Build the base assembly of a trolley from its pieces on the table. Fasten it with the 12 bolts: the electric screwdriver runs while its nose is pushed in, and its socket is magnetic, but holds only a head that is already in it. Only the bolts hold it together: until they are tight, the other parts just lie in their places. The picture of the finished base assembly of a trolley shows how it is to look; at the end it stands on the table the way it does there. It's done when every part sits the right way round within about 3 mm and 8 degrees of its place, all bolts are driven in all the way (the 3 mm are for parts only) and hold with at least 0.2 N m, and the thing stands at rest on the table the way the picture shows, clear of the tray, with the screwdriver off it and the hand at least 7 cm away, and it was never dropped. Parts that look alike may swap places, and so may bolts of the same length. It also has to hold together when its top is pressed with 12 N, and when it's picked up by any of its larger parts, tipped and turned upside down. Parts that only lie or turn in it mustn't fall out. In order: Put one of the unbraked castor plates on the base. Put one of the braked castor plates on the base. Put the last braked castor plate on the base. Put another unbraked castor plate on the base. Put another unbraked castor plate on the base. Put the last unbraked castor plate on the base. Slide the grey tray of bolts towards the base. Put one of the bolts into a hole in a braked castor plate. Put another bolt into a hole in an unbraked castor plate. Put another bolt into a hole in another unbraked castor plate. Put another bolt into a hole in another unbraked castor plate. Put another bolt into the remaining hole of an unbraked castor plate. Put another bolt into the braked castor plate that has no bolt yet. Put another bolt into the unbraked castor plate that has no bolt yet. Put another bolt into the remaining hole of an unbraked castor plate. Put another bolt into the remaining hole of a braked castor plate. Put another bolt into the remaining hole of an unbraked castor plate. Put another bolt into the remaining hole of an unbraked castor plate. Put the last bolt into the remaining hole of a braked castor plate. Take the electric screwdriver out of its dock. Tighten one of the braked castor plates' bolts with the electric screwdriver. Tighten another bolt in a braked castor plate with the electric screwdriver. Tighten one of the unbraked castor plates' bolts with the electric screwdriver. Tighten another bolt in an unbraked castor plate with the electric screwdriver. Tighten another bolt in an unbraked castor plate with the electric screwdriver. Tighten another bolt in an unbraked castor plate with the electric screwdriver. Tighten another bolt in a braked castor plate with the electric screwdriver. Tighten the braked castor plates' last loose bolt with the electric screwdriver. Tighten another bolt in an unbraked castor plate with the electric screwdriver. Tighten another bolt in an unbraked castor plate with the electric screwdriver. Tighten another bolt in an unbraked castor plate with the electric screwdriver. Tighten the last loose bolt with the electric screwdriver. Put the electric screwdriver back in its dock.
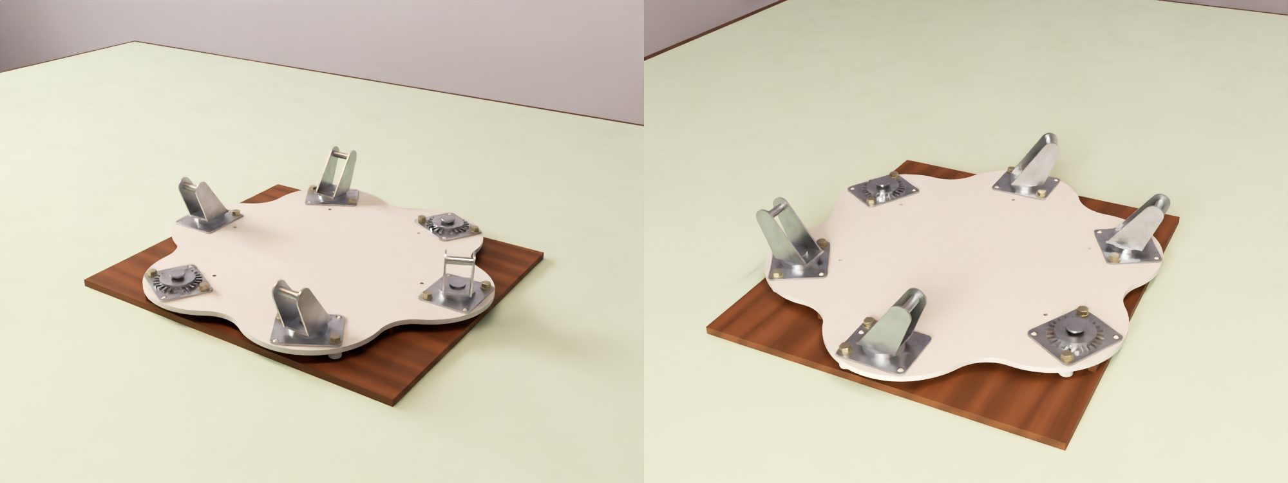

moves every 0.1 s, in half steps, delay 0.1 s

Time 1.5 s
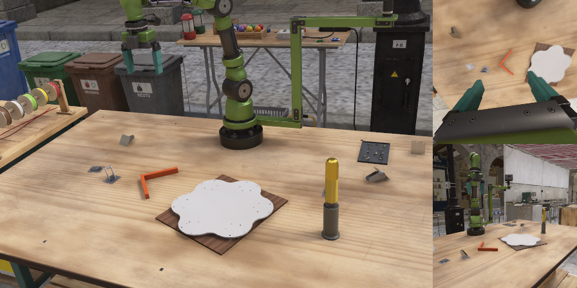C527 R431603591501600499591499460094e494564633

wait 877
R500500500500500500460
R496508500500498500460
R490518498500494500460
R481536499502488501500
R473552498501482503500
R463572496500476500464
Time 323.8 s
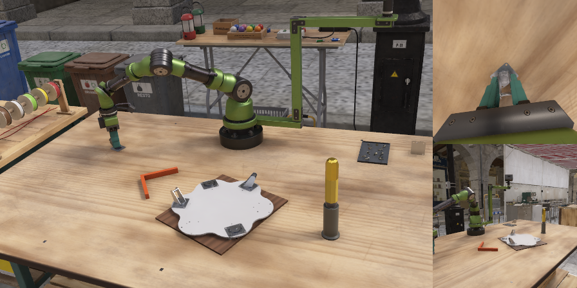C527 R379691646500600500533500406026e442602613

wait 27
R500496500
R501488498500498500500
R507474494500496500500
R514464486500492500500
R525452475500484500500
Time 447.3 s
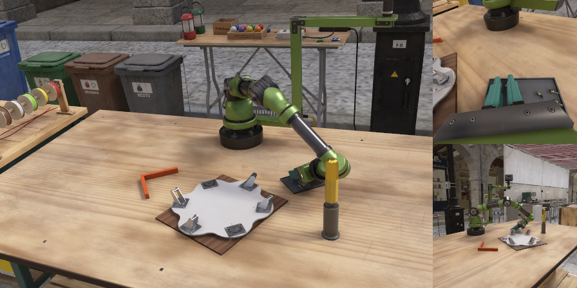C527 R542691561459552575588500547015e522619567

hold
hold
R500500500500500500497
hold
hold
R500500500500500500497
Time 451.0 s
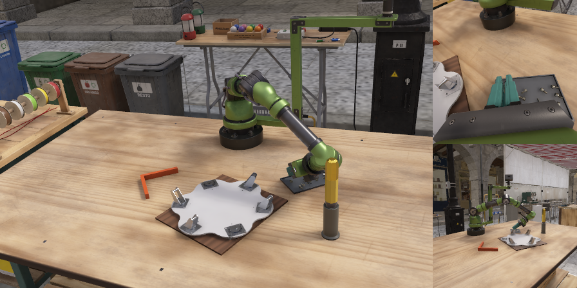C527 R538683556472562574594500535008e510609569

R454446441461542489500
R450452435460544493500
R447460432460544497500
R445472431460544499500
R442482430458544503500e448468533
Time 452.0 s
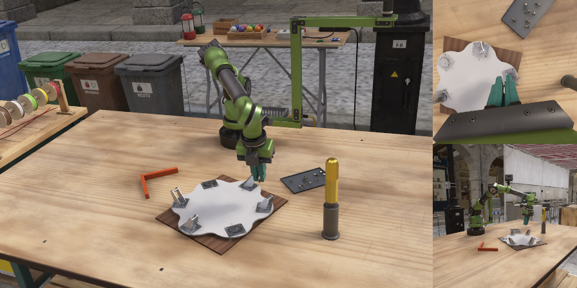C527 R509668518506599513590500456008e486591583

R448532430466542521500
R458546443472538521500e508514486
R468556455477530521500
R481558471483522517500
R492554486489514511500
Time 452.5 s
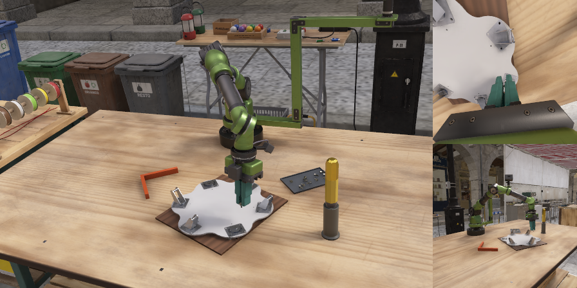C527 R497679503488599488570500429008e488594580

R498544495
R500530500499502502500
R500516500
R500508500
hold
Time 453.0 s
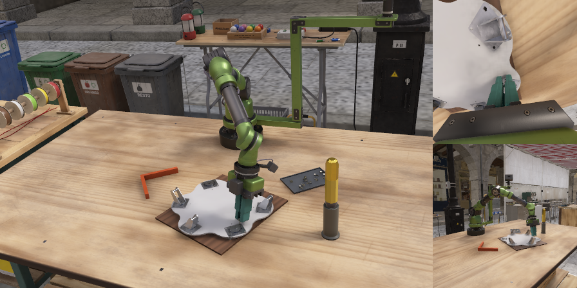C527 R496687502484598486566500425008e489597578

hold
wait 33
R502502501
R502502501497500501500
R502502501
R500502500500500500500
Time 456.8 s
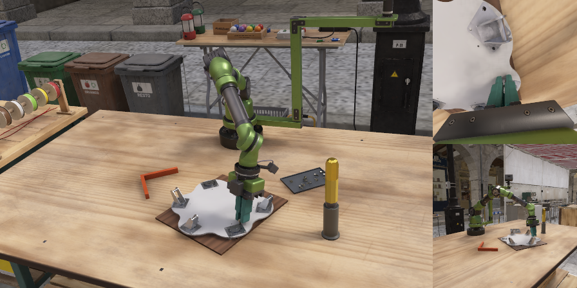C527 R497688502483597485566500425008e489596578

hold
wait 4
R500502500
hold
hold
hold
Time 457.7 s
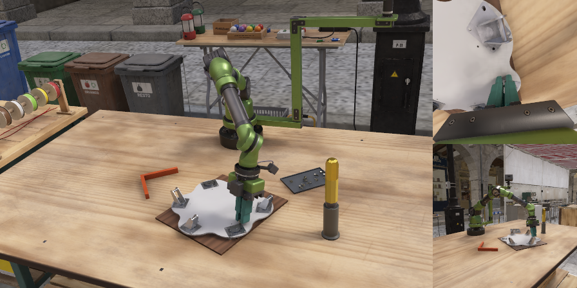C527 R497688502483597485566500425008e489597578

R502502501
hold
R499500502
R500500500
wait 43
R498498499
hold
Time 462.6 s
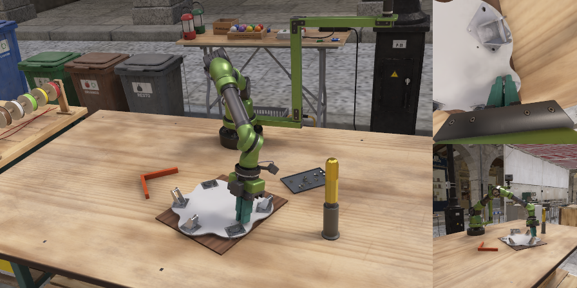C527 R497688502483597485567500425008e489597578

hold
R500502500
hold
R502502501
hold
R500502500
hold
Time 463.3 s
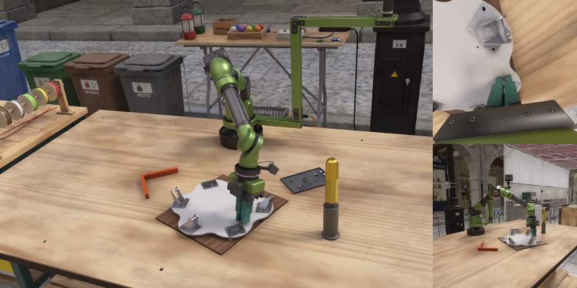C527 R497689502483597485566500425008e489597577

R500502500502500501500
R500500500
hold
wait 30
R500502500
R500504500
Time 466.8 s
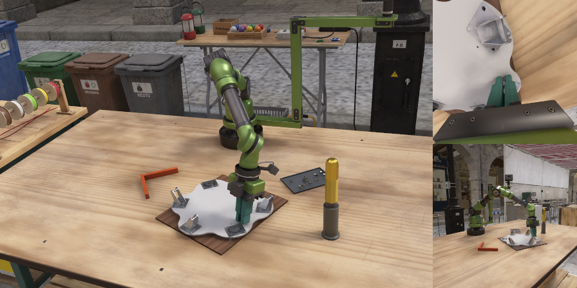C527 R497689502483598486566501425008e490597577

R499506502
hold
R500502500
hold
hold
R502502501
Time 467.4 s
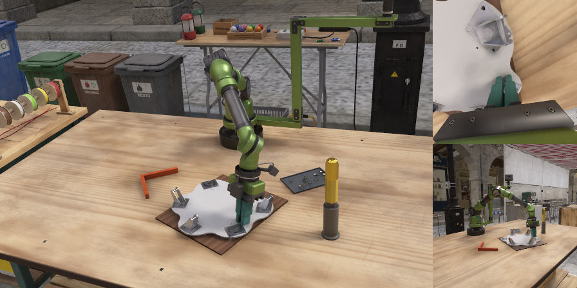C527 R497690502483598486566501425008e490597577

hold
hold
R500502500500500500506
hold
hold
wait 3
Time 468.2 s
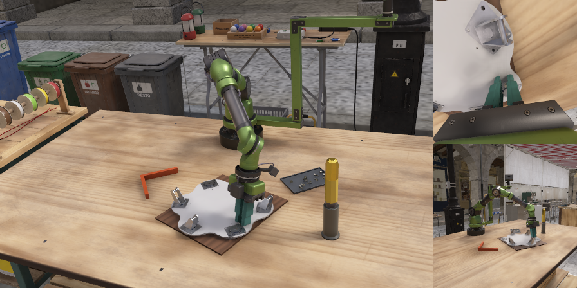C527 R497690502483597486566501425014e490597577

hold
hold
hold
hold
hold
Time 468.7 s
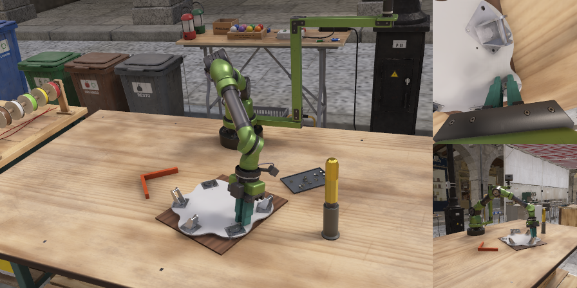C527 R497690502483597486566501425014e490597577

hold
hold
hold
hold
hold
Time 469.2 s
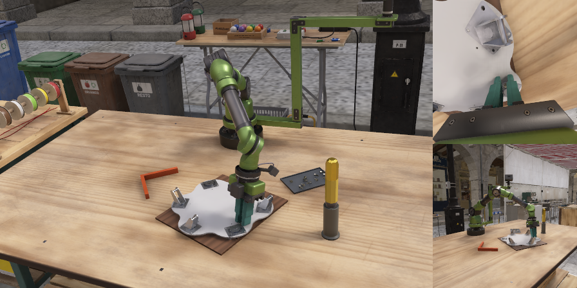C527 R497690502483597486566501425014e490597577

hold
hold
hold
hold
hold
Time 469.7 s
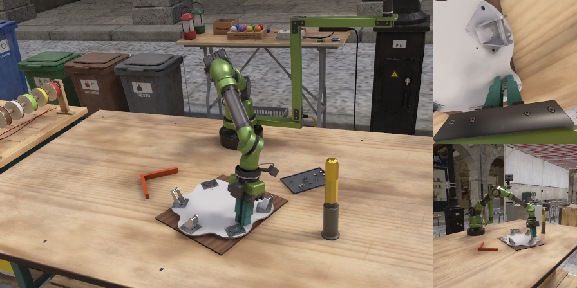C527 R497690502483597486566501425014e490597577

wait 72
R500500500
R500496500
R500488500498500499500
R500474500
R501460503501496498500
R504446506504488495500
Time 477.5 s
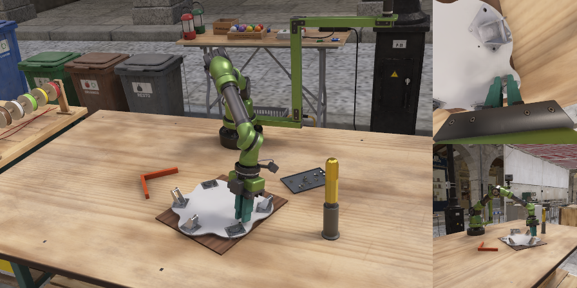C527 R497685502484598485567500426014e490595579

R510440513509478493500
R521440519515468489500
R528448528518460486500e480492512
R537458536523450485500
R545472543527446487500
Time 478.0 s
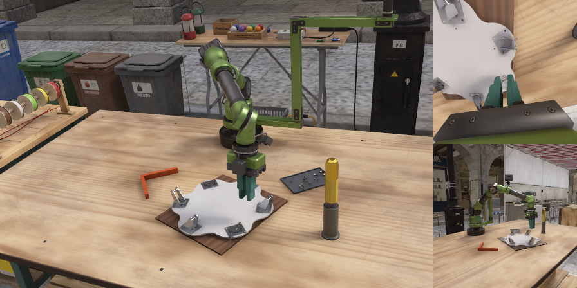C527 R503670508498600496587500451014e486591583

R550486548530444488500
R552496548531444493500
R551502550530444495500
R551506550531444497500
R552508548532444502500
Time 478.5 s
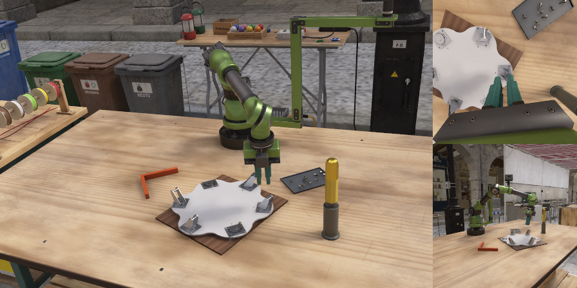C527 R517669521500597524600500501014e491594579

R551506546530444505500
R548508547531444508500
R546512546530444512500
R549518545527444513500
R548524542526444517500
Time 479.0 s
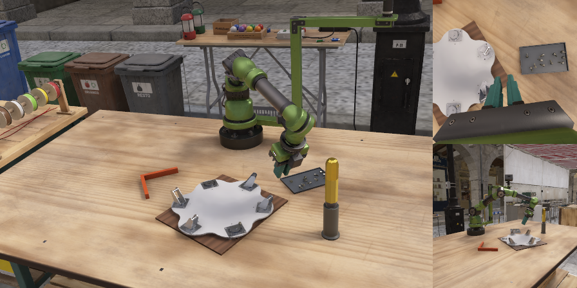C527 R530672534475587543586500551014e508600574

R547530540524444520500
R546532535522444521500e579534496
R544532535521444523500
R544530536518444524500
R544526536513446527500
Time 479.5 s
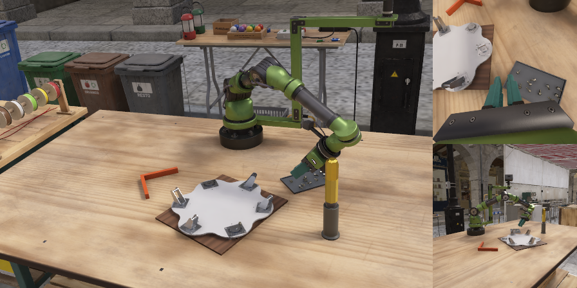C527 R543680544437569536549500587014e530608574

R540526531509450525500
R535526526508454524500
R529524520505464519500
R519522516504476512500
R512518509502486507500
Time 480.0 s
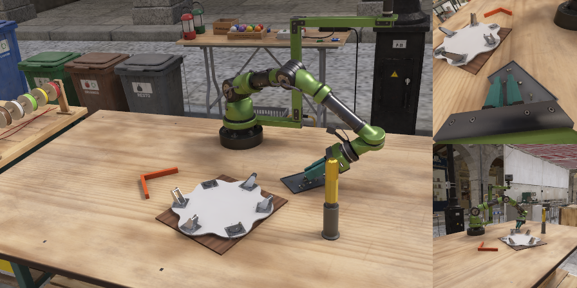C527 R551686551416553512514499599014e546613581

R505514504
R502508501
hold
hold
hold
hold
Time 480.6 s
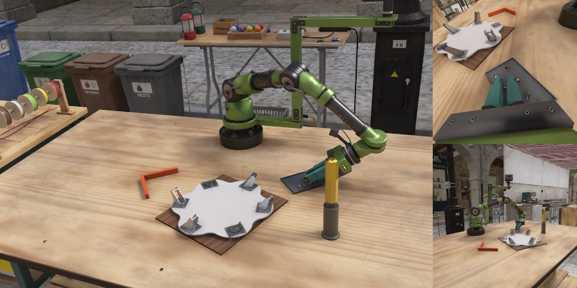C527 R552688551415552510512500599014e547615581

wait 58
R501504498
R501506498
R501510498
R501512498
R499510497
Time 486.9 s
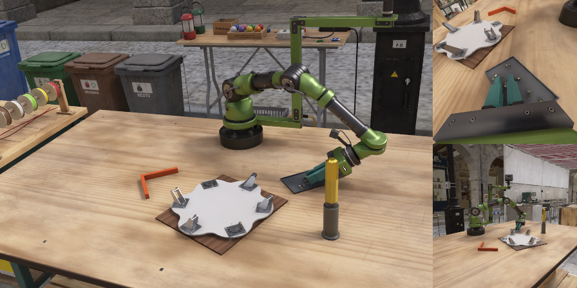C527 R552690551415552510512500599014e547616580

hold
R500502500
R500502500500500500497
hold
hold
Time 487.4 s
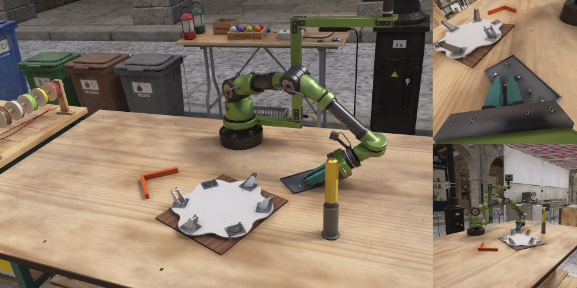C527 R552691550415552510512500599014e547617580

hold
R500500500500500500497
hold
hold
hold
R500500500500500500497
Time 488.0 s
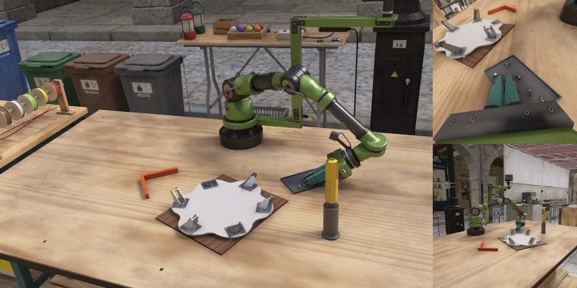C527 R552691550415552510512500599009e547617580

hold
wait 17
R500496500
R498494499
R492486499499506497500
R479474498498512493500e464472488
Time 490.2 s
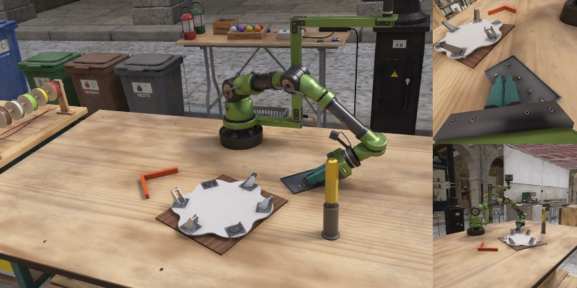C527 R551690550415552510512500599008e547616580

R465462497497522486500
R448452497495532479500
R435446496491542473500
R427444495488548470500
R419450494486552471500
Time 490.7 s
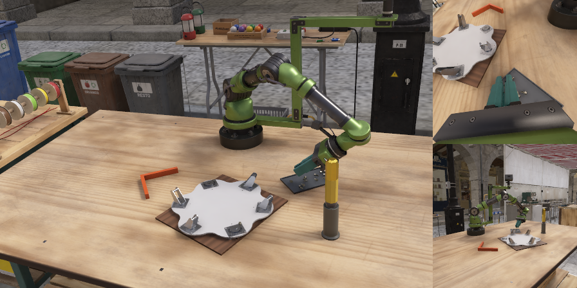C527 R538679549431567529539500592008e523600577

R412458494483552472500
R410468493480552473500
R410476493477552476500e392454541
R408484494476552478500
R405488495474550479500
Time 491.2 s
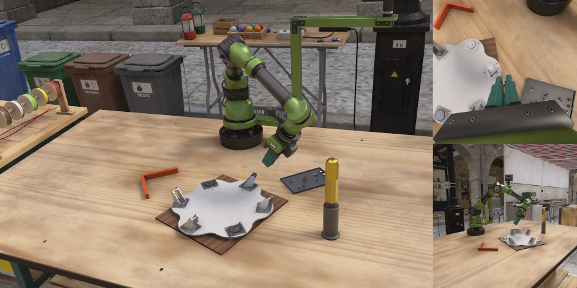C527 R515669548468587539577500563008e493585586

R403490494472550483500
R404492493471552486500
R404494493469552490500
R406496493466550493500
R407502491465550495500
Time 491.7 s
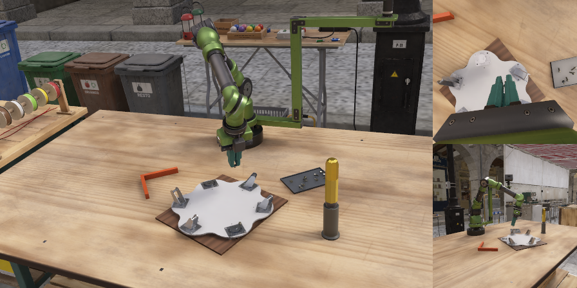C527 R489667546496598521598500520008e479576605

R406506489467552498500
R408516488467552502500e480490541
R414528488467550507500
R428542487472544506500
R442550484476536508500
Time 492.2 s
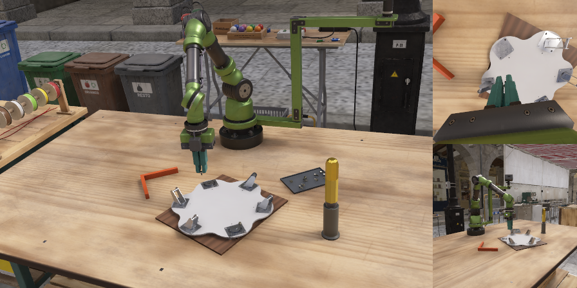C527 R465672543497600491596500473008e474574614

R460556487483526506500
R477554489487518506500
R488546491492510503500
R495532491
R497520497
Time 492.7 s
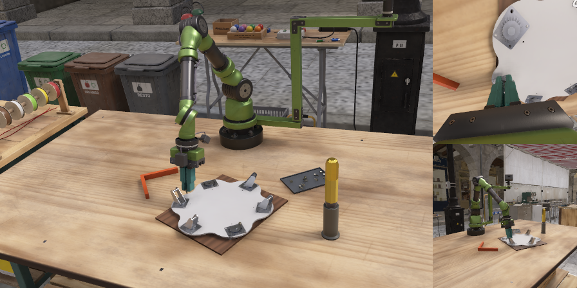C527 R457685540490598480589500455008e471578608

R501510498
R502506501
hold
hold
hold
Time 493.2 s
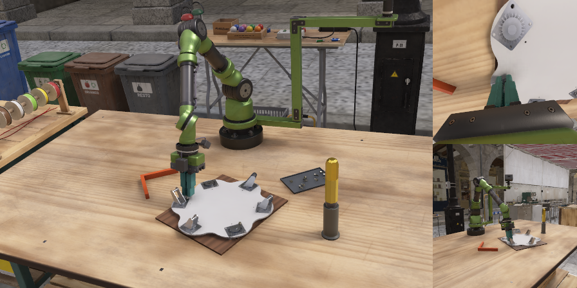C527 R457687540490598480589500455008e471578607

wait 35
R500502500
R499504502
R500504500
R500502500
hold
hold
R498500499
hold
R501502498
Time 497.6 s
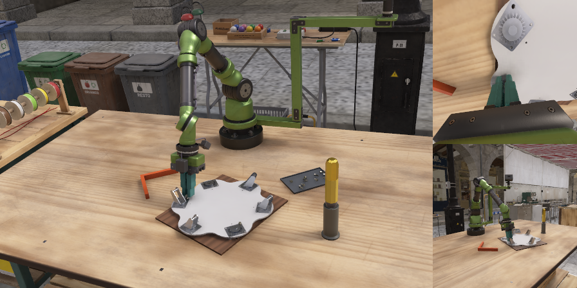C527 R457688540490598480589500455008e471579607

hold
R502500501
R501500503
hold
R498502499
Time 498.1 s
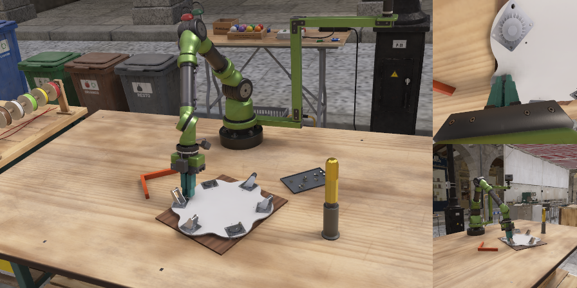C527 R457688540490597480589500455008e471579607

hold
R500502500
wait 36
R500502500
R500504500
R500504500
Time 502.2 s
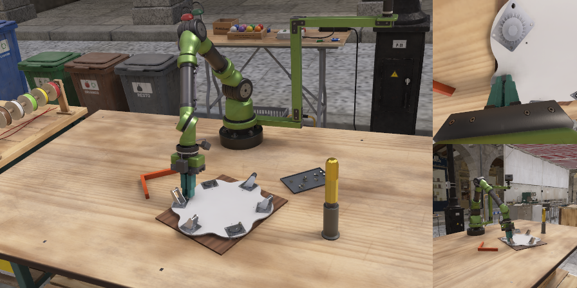C527 R457689540490598480589500455008e471579606

R500504500
hold
hold
R500502500
hold
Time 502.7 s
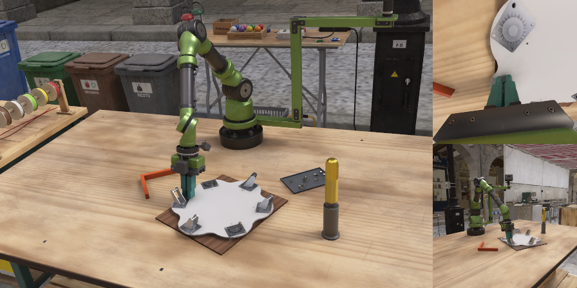C527 R457690540490598480589500455008e471579606

hold
hold
hold
R500502500502500501506
hold
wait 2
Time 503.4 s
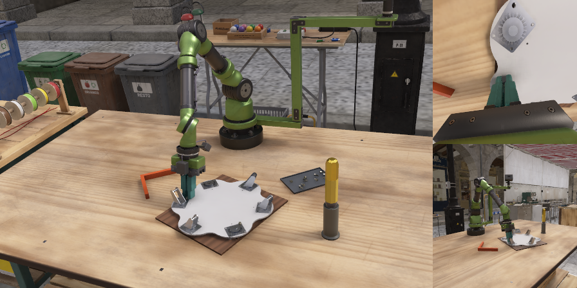C527 R457690540490598481589501455010e471579606

hold
hold
hold
hold
hold
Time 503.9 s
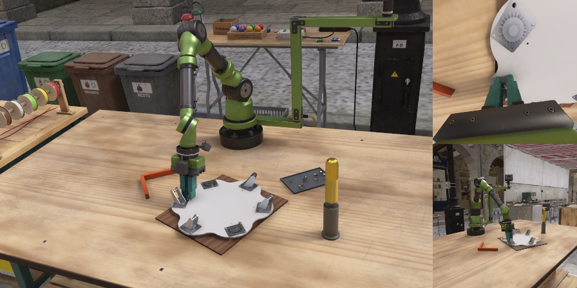C527 R457690540490598481589501455014e471579606

hold
hold
hold
hold
hold
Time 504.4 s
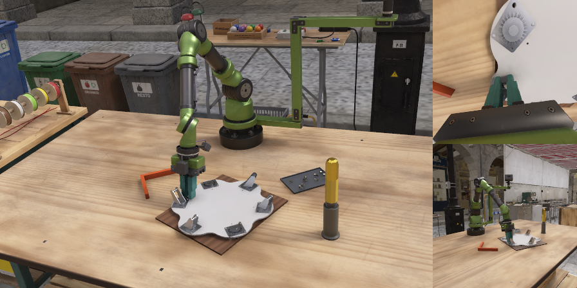C527 R457690540490598481589501455014e471579606

hold
hold
hold
hold
hold
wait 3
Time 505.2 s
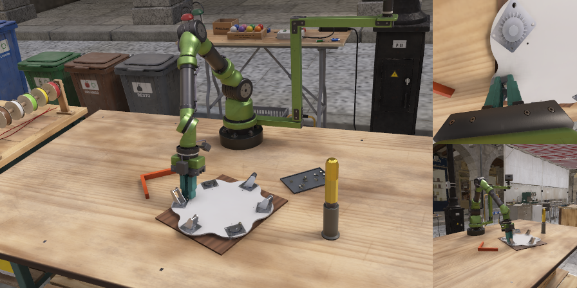C527 R457690540490598481589501455014e471579606

hold
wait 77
R500498500
R501492503
R503482503
R507468505501498498500
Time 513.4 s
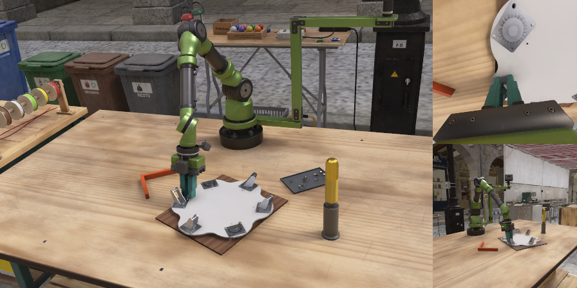C527 R457689540490598481589501455014e471578607

R513450510503494497500
R521440512508488497500
R537438515515478495500
R552442516520468493500
R565452515527458491500
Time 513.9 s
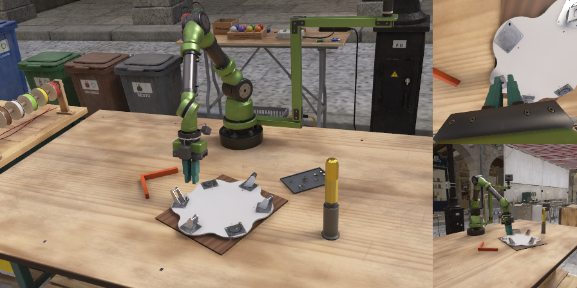C527 R464675543495599488594500467014e476573614

R574468514533454493500
R585484514536450497500
R590496516534450500500e506520453
R591502514535450503500
R590506512534452507500
